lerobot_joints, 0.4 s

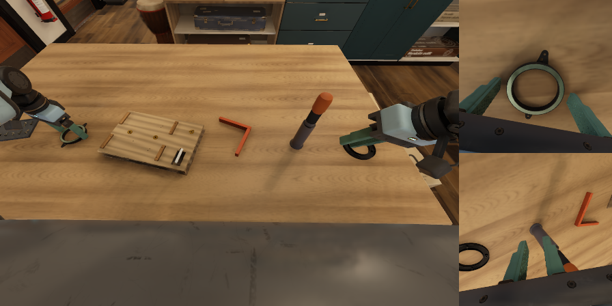R joints 125 82 -91 134 -90 66 -124, 424 -290 170, 31 32 -90, 1 94 34, 23. L joints 105 56 -85 46 89 -79 -28, 565 594 16, 0 -1 -100, 30 95 -1, 104. Torso joints 365. Base. Camera 197 1 490, 51 1 -86, 1 -100 0
{"right_j1.pos": 125.3, "right_j2.pos": 82.4, "right_j3.pos": -91.1, "right_j4.pos": 134.0, "right_j5.pos": -89.6, "right_j6.pos": 66.4, "right_j7.pos": -124.1, "right_grip.pos": 21, "left_j1.pos": 105.0, "left_j2.pos": 56.1, "left_j3.pos": -84.7, "left_j4.pos": 46.3, "left_j5.pos": 89.1, "left_j6.pos": -79.2, "left_j7.pos": -28.1, "left_grip.pos": 95, "t1.pos": 364.6, "forward.pos": 0.0, "left.pos": 0.0, "turn_left.pos": 0.0}

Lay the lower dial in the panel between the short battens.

{"right_j1.pos": 125.3, "right_j2.pos": 82.4, "right_j3.pos": -91.1, "right_j4.pos": 134.0, "right_j5.pos": -89.6, "right_j6.pos": 66.4, "right_j7.pos": -124.1, "right_grip.pos": 21, "left_j1.pos": 104.9, "left_j2.pos": 55.9, "left_j3.pos": -84.6, "left_j4.pos": 45.9, "left_j5.pos": 89.1, "left_j6.pos": -79.1, "left_j7.pos": -28.3, "left_grip.pos": 58, "t1.pos": 364.6, "forward.pos": 0.0, "left.pos": 0.1, "turn_left.pos": 0.0}
